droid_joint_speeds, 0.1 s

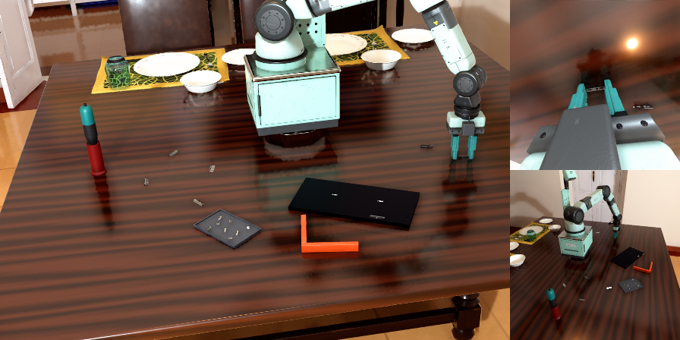R joints -65 66 -9 84 16 31 59, 278 436 13, 0 0 -100, -21 -98 0, 35. Camera 1885 -324 947, -87 9 -49, 14 99 -6

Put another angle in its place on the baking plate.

[0.00, -0.17, -0.01, 0.10, -0.03, 0.06, -0.03, 0.71]
